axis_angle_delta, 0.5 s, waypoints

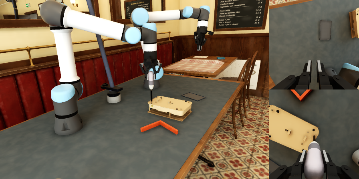R 334 -2 984, -1 -1 -100, -89 -45 1, 33. L 428 539 1092, -1 -26 -97, -29 -93 25, 11. Camera 913 -887 1257, -59 74 -32, 79 61 -6

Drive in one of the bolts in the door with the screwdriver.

right position: 0.0 0.0 -0.5; rotation: 0.90 0.43 -0.02 0.9; gripper: 2.3
left position: 0.0 0.0 0.0
